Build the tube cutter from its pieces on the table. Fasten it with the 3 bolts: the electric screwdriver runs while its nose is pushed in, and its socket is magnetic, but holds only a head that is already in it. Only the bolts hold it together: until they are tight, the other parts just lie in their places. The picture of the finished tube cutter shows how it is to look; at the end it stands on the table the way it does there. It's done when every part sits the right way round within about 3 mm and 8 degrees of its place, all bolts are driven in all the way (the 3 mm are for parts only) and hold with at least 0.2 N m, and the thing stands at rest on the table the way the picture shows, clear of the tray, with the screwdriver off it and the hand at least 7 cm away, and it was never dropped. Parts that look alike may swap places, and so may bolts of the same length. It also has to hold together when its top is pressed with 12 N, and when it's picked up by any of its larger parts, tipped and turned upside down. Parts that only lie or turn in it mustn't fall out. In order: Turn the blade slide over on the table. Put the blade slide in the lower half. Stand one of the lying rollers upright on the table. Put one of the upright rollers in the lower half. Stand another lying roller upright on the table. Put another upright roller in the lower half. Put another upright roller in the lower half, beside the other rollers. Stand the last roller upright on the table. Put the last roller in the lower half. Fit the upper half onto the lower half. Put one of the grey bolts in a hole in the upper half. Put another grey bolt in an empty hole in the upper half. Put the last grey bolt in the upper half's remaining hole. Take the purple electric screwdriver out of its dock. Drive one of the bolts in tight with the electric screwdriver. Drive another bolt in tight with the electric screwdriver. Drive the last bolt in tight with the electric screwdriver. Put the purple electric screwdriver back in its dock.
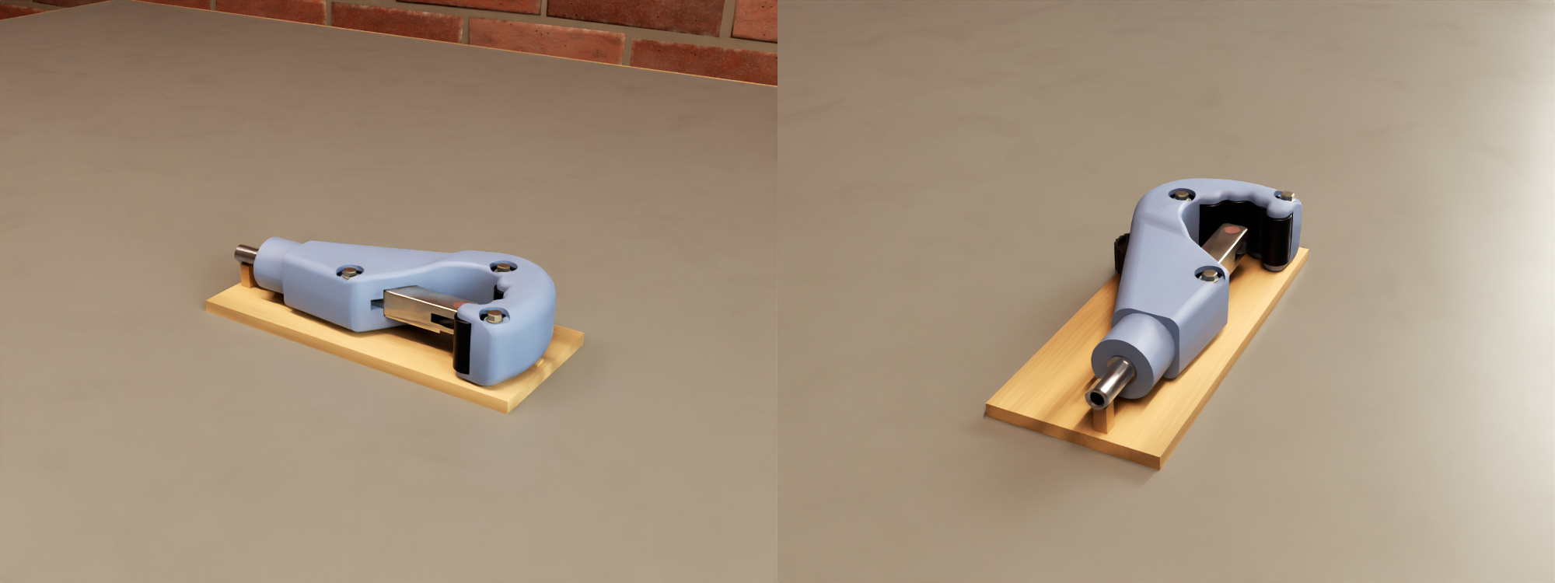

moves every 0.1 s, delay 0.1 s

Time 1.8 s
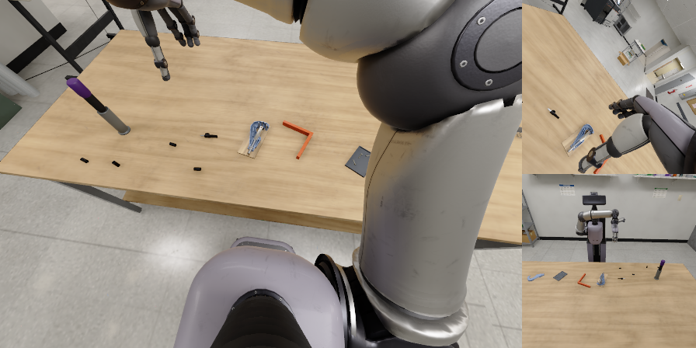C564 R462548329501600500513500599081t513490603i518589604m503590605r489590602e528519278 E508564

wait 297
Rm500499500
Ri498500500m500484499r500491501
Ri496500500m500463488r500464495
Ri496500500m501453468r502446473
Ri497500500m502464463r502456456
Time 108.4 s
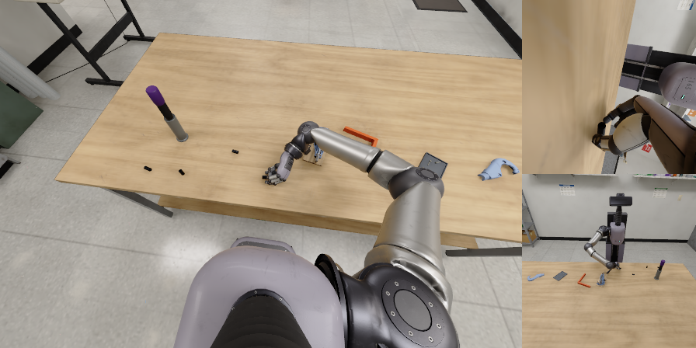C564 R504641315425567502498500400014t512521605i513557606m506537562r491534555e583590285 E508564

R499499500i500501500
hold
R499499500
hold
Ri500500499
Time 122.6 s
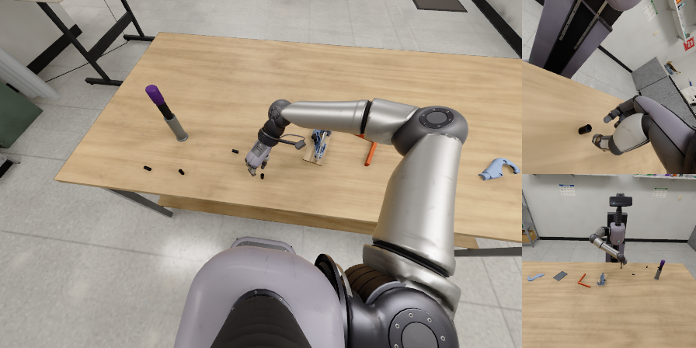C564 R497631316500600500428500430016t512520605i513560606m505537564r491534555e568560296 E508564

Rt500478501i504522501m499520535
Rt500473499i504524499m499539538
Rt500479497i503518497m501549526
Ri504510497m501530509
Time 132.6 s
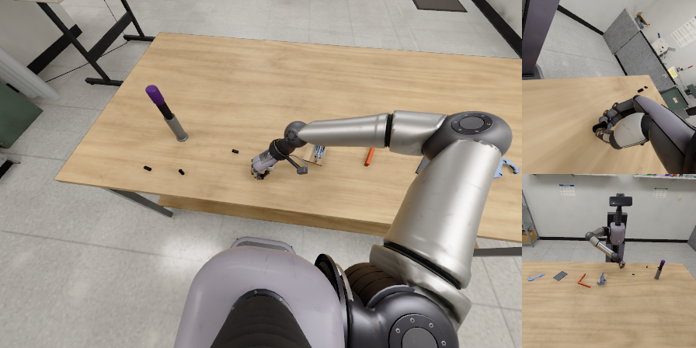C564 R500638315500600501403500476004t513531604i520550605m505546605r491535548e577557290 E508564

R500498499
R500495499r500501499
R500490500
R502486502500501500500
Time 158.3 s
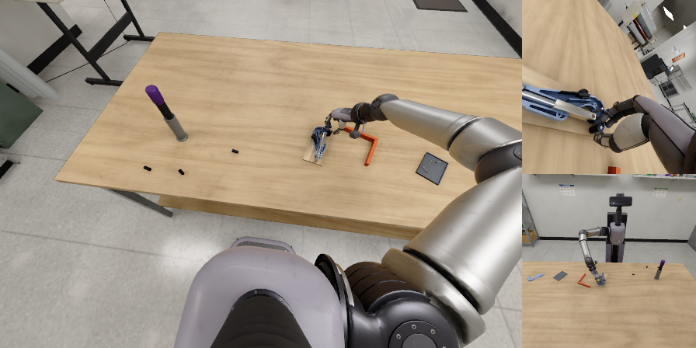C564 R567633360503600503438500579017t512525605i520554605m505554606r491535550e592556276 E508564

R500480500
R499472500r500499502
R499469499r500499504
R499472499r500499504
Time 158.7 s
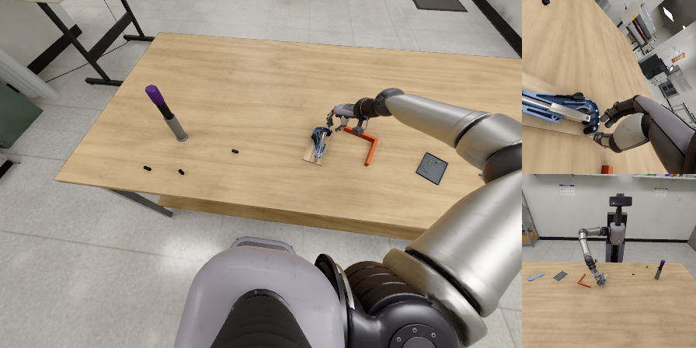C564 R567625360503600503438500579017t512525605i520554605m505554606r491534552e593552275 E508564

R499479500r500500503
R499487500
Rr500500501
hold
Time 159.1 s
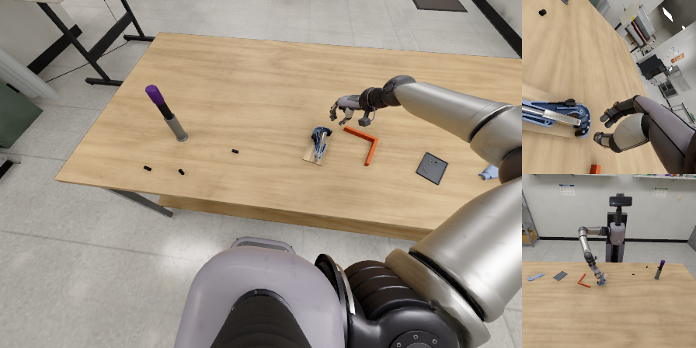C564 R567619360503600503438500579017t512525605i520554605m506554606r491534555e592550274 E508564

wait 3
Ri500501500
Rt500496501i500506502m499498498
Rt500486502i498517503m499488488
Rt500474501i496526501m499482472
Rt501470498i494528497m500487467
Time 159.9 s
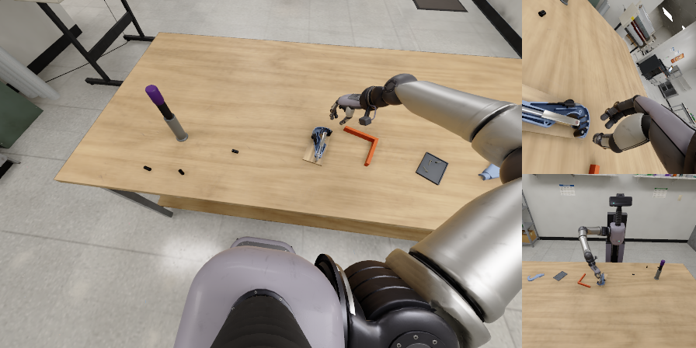C564 R567619360503600503438500579026t512517606i519565608m505546598r491534555e592550274 E508564

Rt501477497m501495473
Ri496509497
Rm501499494
Rm500500496
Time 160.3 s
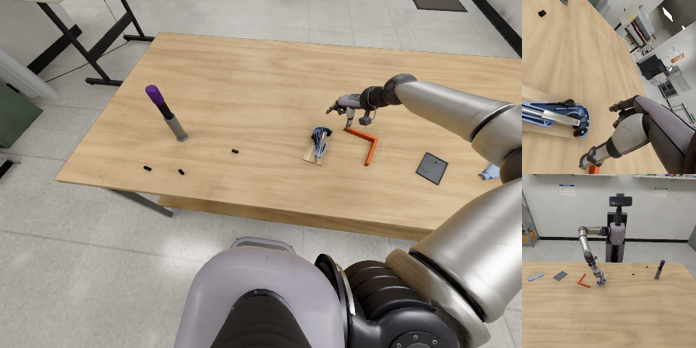C564 R567619360503600503438500579060t513490603i513588604m505536566r491534555e592550274 E508564

hold
B500503500
B500513500
B499528501
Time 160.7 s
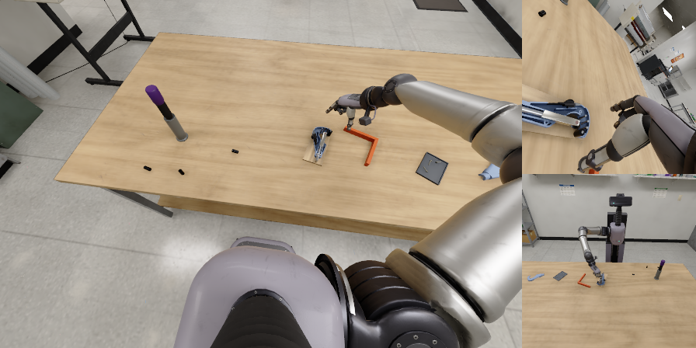C564 R567619360503600503438500579061t513489603i512588604m505536563r491534555e591550274 E508564

B498542501
B498552501
B498556501
B498553501
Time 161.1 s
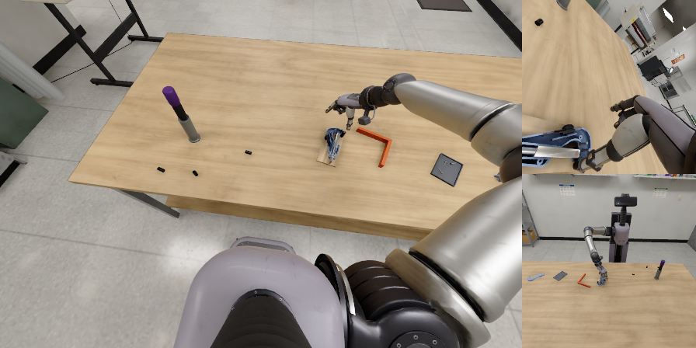C564 R567619360503600503438500579061t513489603i512588604m505536563r491534555e592550274 E508564

B498543501
B499529501
B499513500
hold
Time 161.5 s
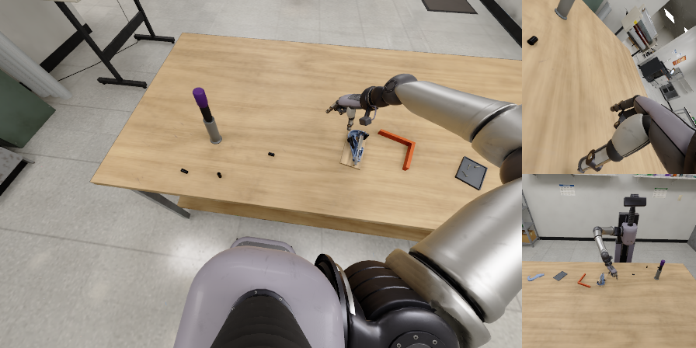C564 R568619360503600503438500579061t513489603i512588604m505536563r491534555e594550273 E508564

hold
hold
hold
hold
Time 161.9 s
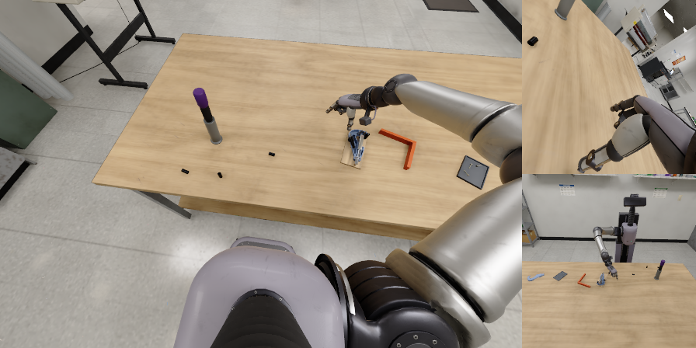C564 R567619360503600503438500579061t513489603i512588604m505536563r491534555e592550274 E508564

hold
hold
hold
hold
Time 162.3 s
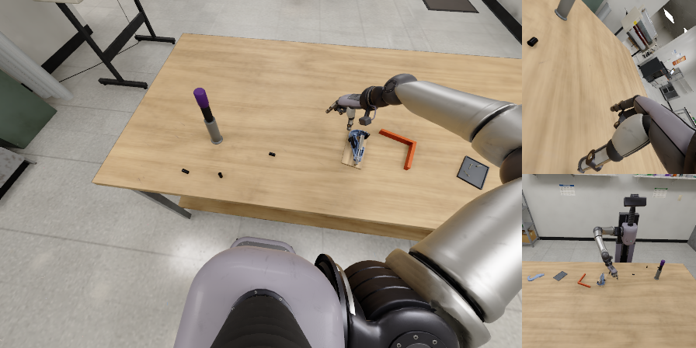C564 R567619360503600503438500579061t513489603i512588604m505536563r491534555e592550274 E508564

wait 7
R498499499500499500500t499503501i500497501
R496499498500496500500
R491500496500492500500t500514501i500492501
R486501494500486500500t500515501i500487501
R479503492500480500500t500513500i500488500
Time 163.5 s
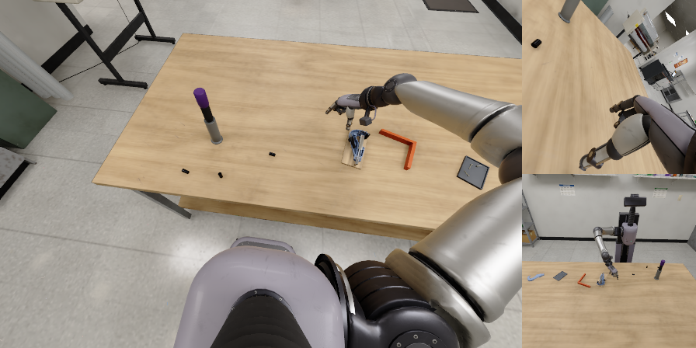C564 R565619359503600503432500573045t513501605i512579606m505536563r491534555e593551274 E508564

R474504489500474500500t500512500i500489500
R470504488500470500500t500513500i500489500
R468503487499469500500t500514500i500489500
R468503488499469500500i500489500
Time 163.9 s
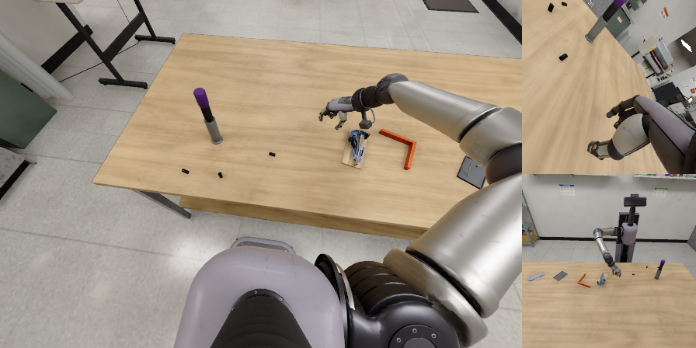C564 R557621356502600503414500550026t513514605i512567606m505536563r491534555e591555277 E508564

R468504488499468501500t501506499i501493499m500500499
R468505488499467501500t501517495i502481495m500500497r500500498
R468504488500468501500t503527490i504473489
R468504487500469500500t502522492i503479492m500500497r500500497
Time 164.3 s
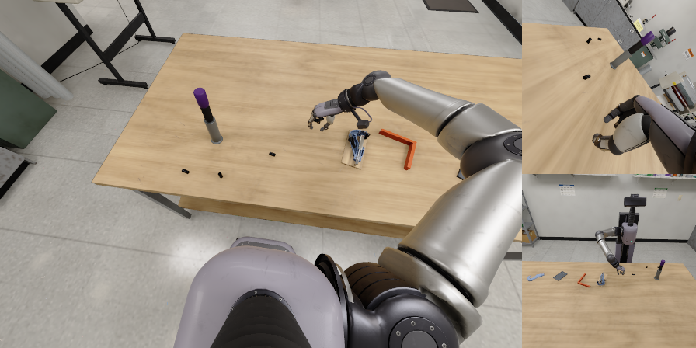C564 R546622352500600503401500514003t513528602i514550603m505536561r491534554e587558283 E508564

R467504486500468500500t499488504i498513504m500500502r500500502
R466505486499467499500
R466504486499466500500t499486504m500500502
R467504486499467500500m500500501
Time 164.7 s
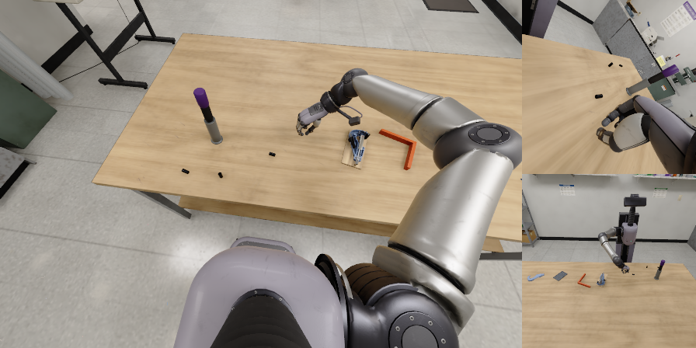C564 R534624348500600502403500474008t513525604i513555605m505536562r492534555e579560290 E508564

R468503486500468500500
R468503486500469499500e473507517
R467504487500469499500
R467505487500469499500
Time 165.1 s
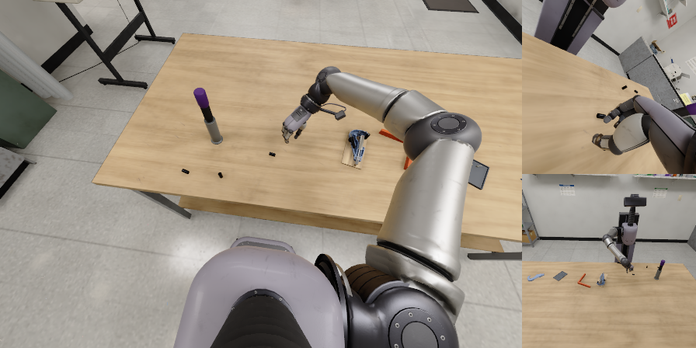C564 R521626343499600502424500435014t513521605i513558605m505536562r491534556e569562296 E508564

R468505488500469500500
R470505489500471500500
R474507489500474500500
R479511491500480499500
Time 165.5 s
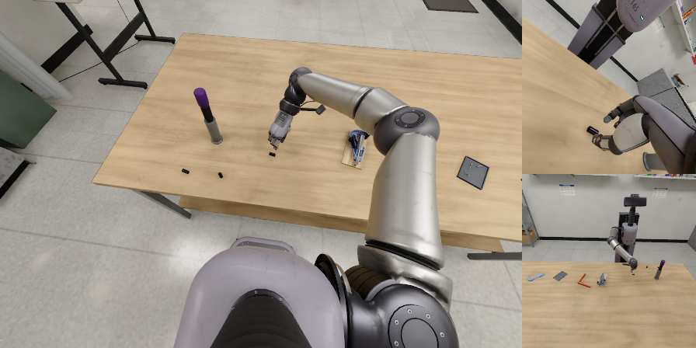C565 R512628339499600501448500414014t513521605i513558605m505536562r491534556e558564300 E508564

R486513493500486499500
R492512496
R496509498500497500500
R498506499500499500500
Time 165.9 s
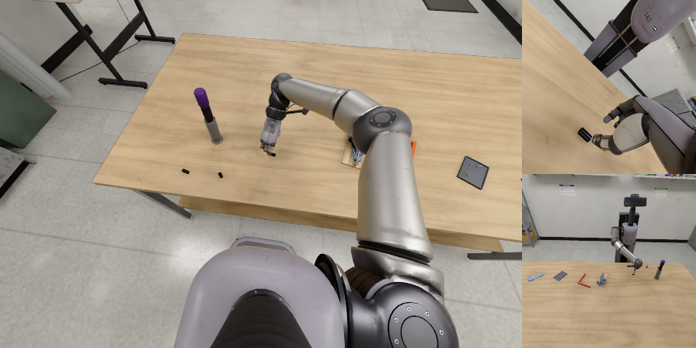C565 R507632337499600501463500407014t513521605i513558605m505536562r491534556e553566302 E508564

hold
hold
hold
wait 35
R500500499501500502500
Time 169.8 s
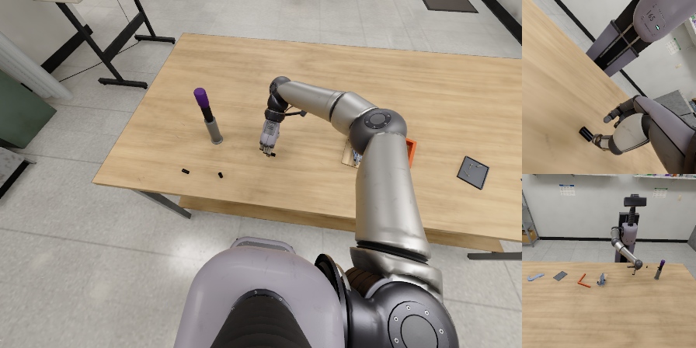C565 R507633337499600500463500407014t513521605i513558605m505536562r491534556e553567302 E508564

R501500499502500505500
R503502499505499512500
R506504499507499518500
R507505499509499524500
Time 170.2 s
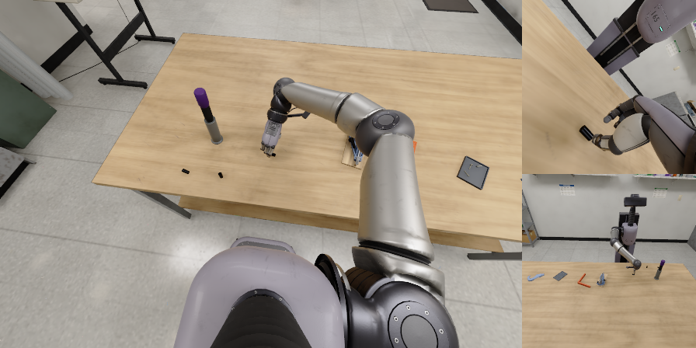C565 R508634337487599505464500407014t513521605i513558605m505536562r491534556e559567300 E508564

R508506499510499526500
R507506500511498527500
R507507500510498526500e534523482
R506507500510498526500
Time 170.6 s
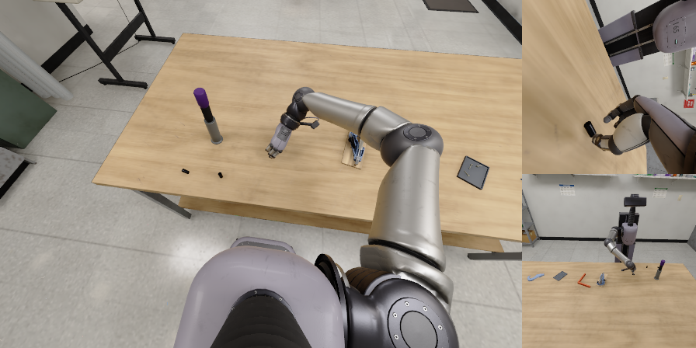C564 R509636338457589516466500406014t513521605i513558605m505536562r491534556e572572295 E508564

R506508500510499526500
R506508500509499524500
R505509499507499519500
R503507499504500512500
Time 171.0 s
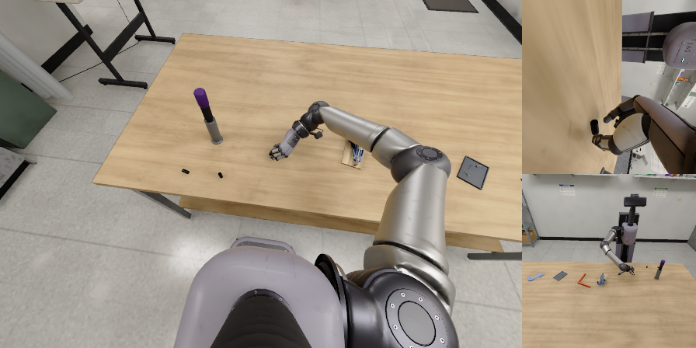C564 R510638338433571524467500406014t513521605i513558605m505536562r491534556e580581290 E508564

R501506499502500506500
hold
hold
hold
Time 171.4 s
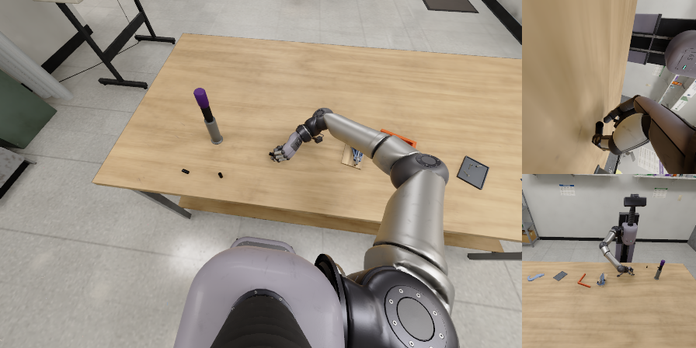C564 R511640338430567525467500406014t513521605i513558605m505536562r491534556e580583289 E508564

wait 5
R499501500
R499502500
R498503500
R498503500
R499503500
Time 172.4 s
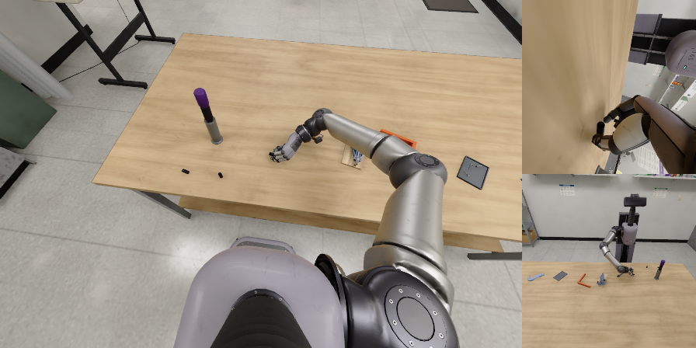C564 R511641338430567525467500406014t513521605i513558605m505536562r491534556e580584289 E508564

R500504499
R499499499
hold
hold
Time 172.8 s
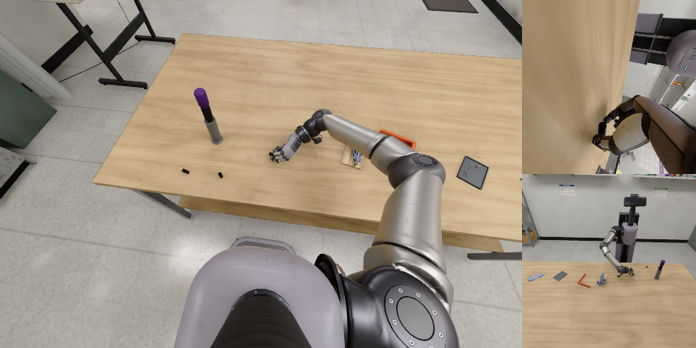C564 R511641338430567525467500406014t512521605i513557605m505536562r491534556e580584289 E508564

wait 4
R500500500
R500501500
hold
R499502499
Rt501506500i500496500
R499501499
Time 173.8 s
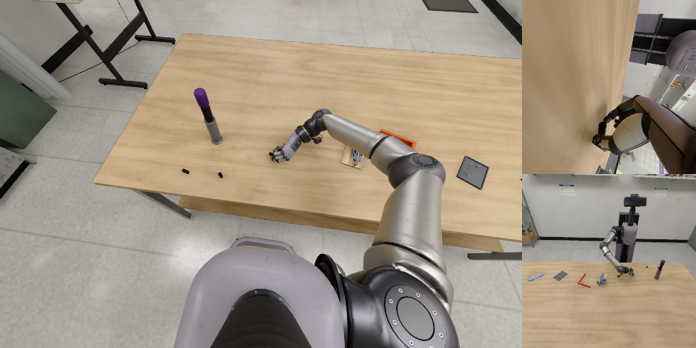C564 R511641338429566525467500406012t512522605i512557605m505536562r491534556e580584289 E508564

Rt501507500i500496500
Rt501506500i501495500
Rt501506500i501494500
Rt501506500i501494500
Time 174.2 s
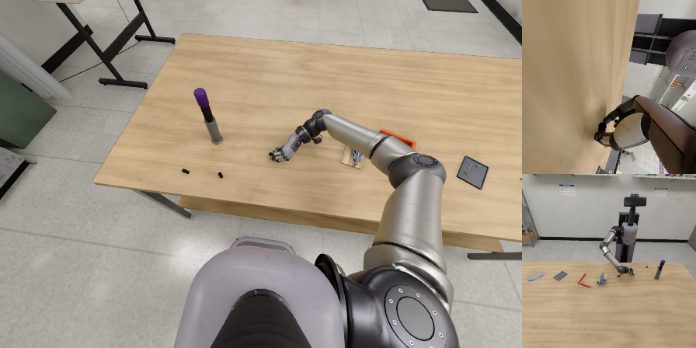C564 R511641338429566525467500405006t512528605i512555606m505536562r491534556e580584289 E508564

Rt501506499i501492499
R499501501t500506499i501491499
Rt501502499i501494499
Rt501506498i502491497m500500499r500500499
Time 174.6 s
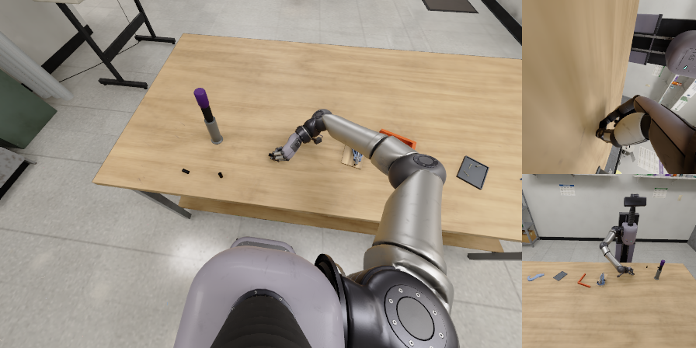C564 R511641338429566524467500405001t512531605i512554607m505536562r491534556e580584289 E508564

Rt501510497i502487496m500500497r500500497e498491504
hold
Rm500500497
R499500500499502497500t501509497m500500497r500500498
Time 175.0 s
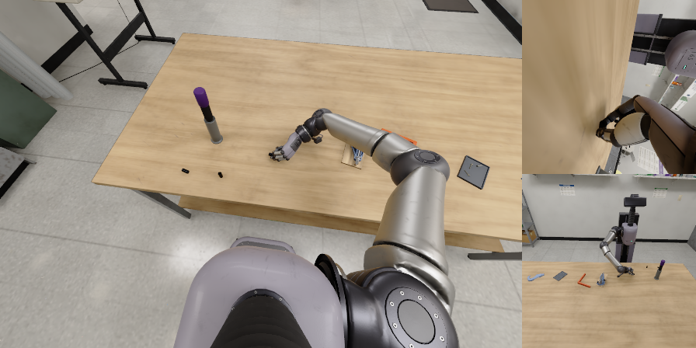C564 R511640338429566524467500405000t512532605i513553606m505536560r491534553e580581290 E508564

R498499499498505495500r500500498
R498498499497509491500m500500497r500500498
R497496499496512489500r500500498
R496495499494514487500m500500497r500500498
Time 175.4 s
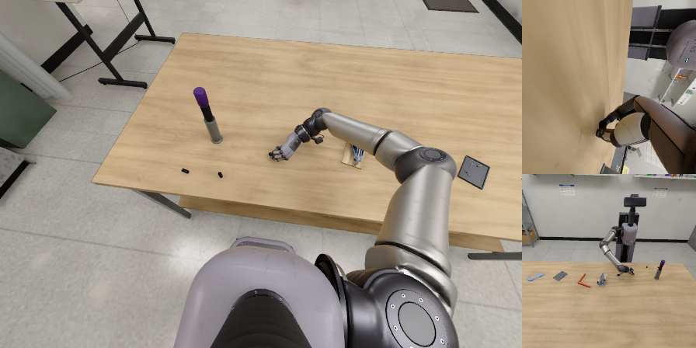C564 R511640338438573528459500409000t512532605i513552606m505537556r492534551e581578289 E508564

R495494498493515486500r500501498
R495494498492516486500i502489497m500500498r500501498
R495495498492515487500m500501498r500501498
R495495498491515488500
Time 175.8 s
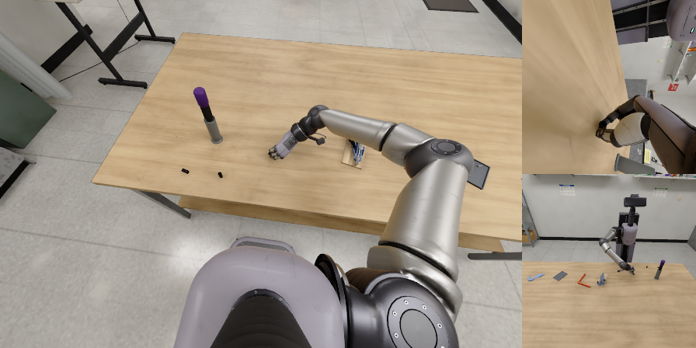C564 R510639338459586531441500419001t512531605i513552606m506537553r491535548e581571290 E508564

R495495498491515488500r500501499
R495495499490515489500
R495496500490515489500
R495496500489515490500
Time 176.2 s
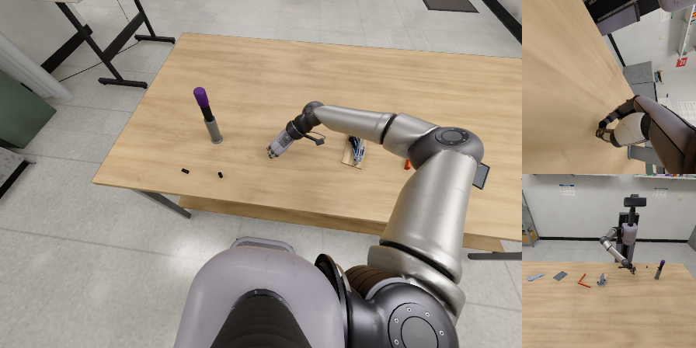C564 R509638337476594526427500432001t512531605i513552606m506538553r491536547e578565292 E508564

R495496501489515490500
R495497501488515491500
R495497501488514491500
R495497501488515492500
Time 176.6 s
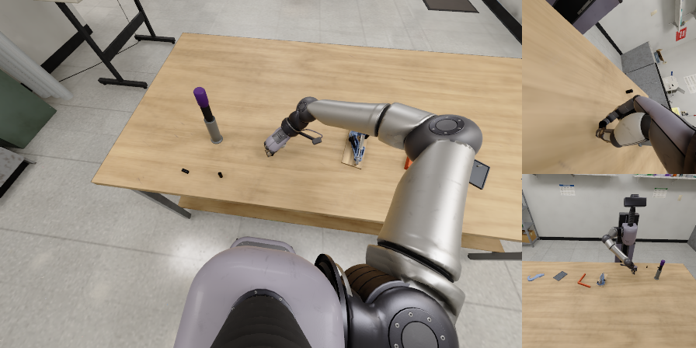C565 R509637337491598515416500446001t512531605i513552606m506538553r491536547e573561294 E508564

R496497501487515492500
R496498501486515493500
R497498503486516493500
R497498503486515494500
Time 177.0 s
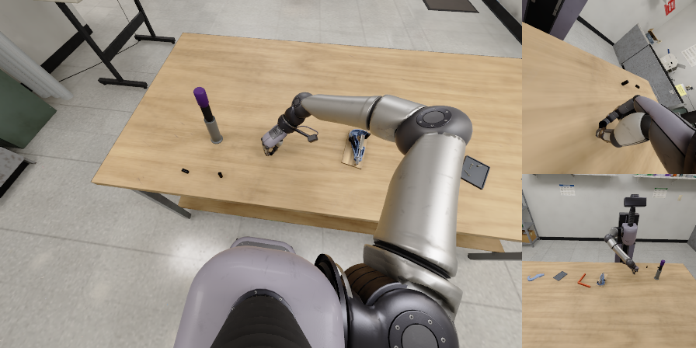C565 R508637337500600501408500460001t512531605i513552606m506538553r491536547e568559296 E508564

R497499503486515495500
R497500503486515496500
R497500504486515496500
R497500504485515497500t502510497
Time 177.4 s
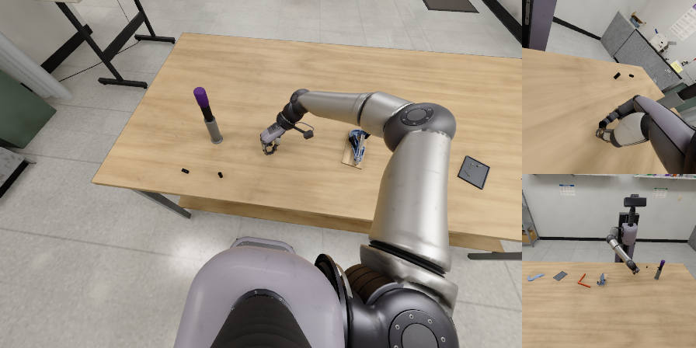C565 R507637338504598481402500480001t512531605i513552606m506538553r491536547e563560298 E508564

R498500504485515498500
R499501503485515499500
R500500504485515499500
R500501503485515499500
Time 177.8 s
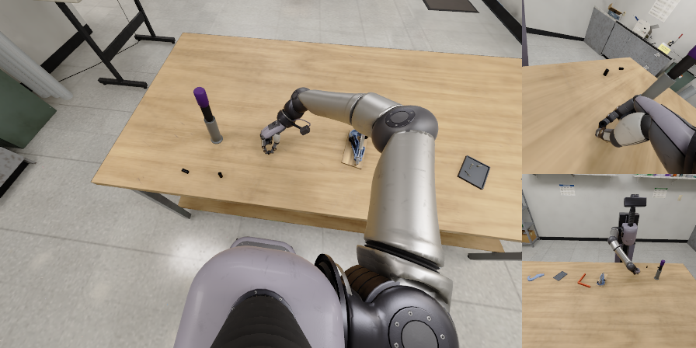C565 R507637339501593462400500499001t513531605i513552606m506538553r491536547e561563300 E508564

R500501503486515500500
R500502503486515501500
R501503503485515502500
R501503503485515503500
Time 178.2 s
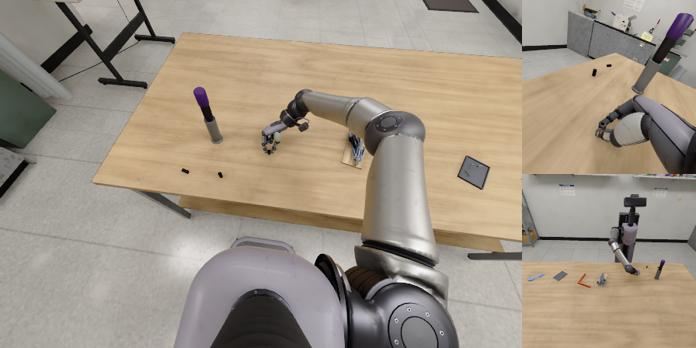C565 R507637339493586449401500515001t513531605i513552606m506538553r491536547e560568300 E508564

R501502502486514503500
R501501502488512503500
R501500502491510503500
R500501501494506502500
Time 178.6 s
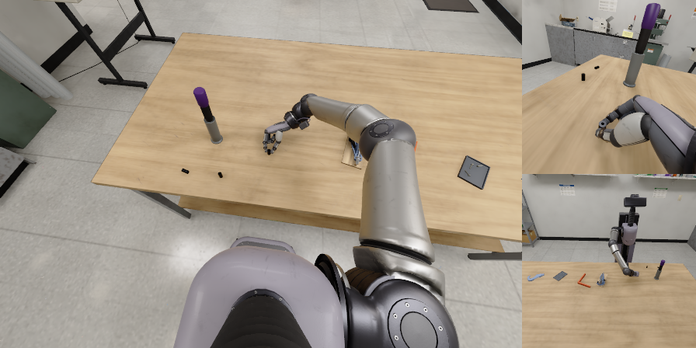C565 R508638340480576438405500531001t513531605i513552606m506538553r491536547e560572300 E508564

hold
hold
R499499499
hold
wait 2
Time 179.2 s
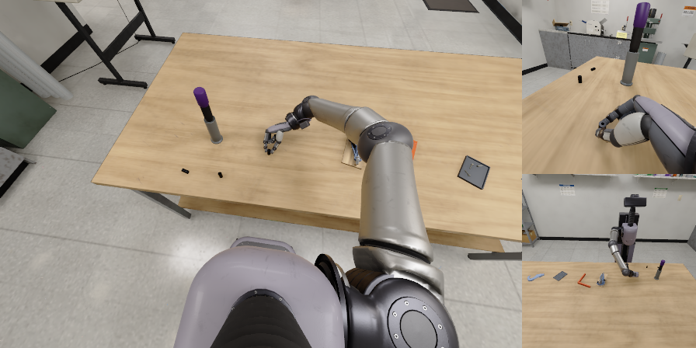C565 R508638340479575437405500532001t513531605i513552606m506538553r491536547e560573300 E508564

hold
R499501499
R499502499
R499504499
R499504499
R499499499t500510497
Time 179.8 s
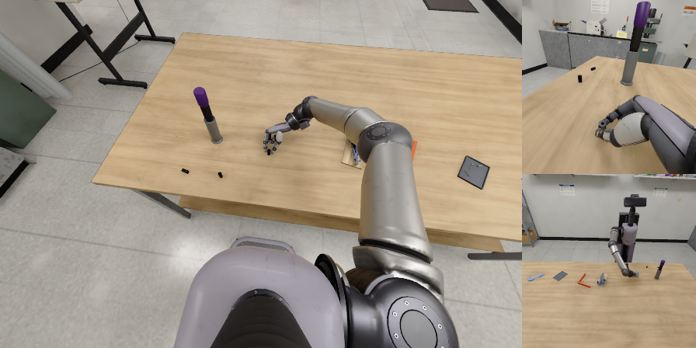C564 R507639340479575437405500532001t514531605i513551606m506538553r491536547e560574300 E508564

hold
hold
hold
hold
